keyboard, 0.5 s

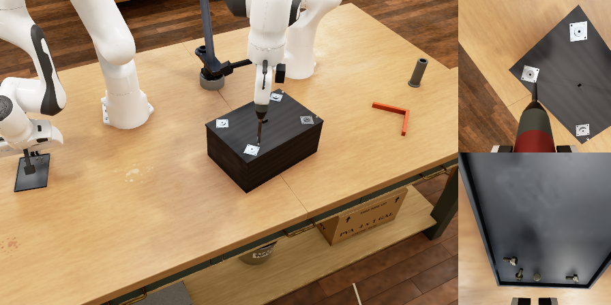R -630 962 954, -9 94 34, -96 1 -28, 6. L 86 657 871, -3 100 0, 9 0 100, 35. Camera 998, 0 71 70, 100 0 0

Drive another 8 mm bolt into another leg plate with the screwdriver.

R> a3 f9 w5 q1 j1 z2 L> x35
